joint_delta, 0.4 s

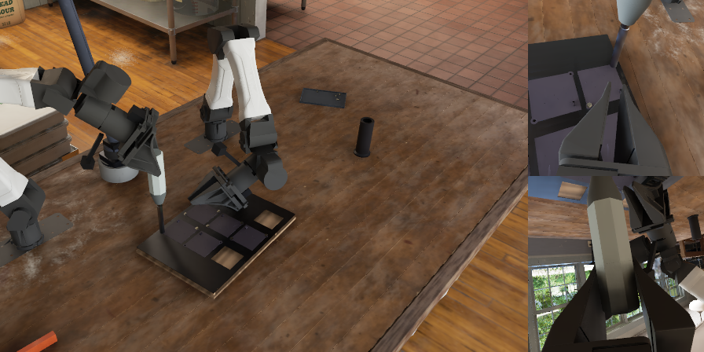R joints 44 -30 122 35 89 -1, 276 -87 201, 56 56 -61, -71 70 0, 34. L joints 27 21 117 30 31 103, 303 -11 87, -30 -81 -50, -94 34 1, 12. Camera 1034 -653 883, -51 62 -60, 75 66 4

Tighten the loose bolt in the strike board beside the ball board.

R500500500500500500490
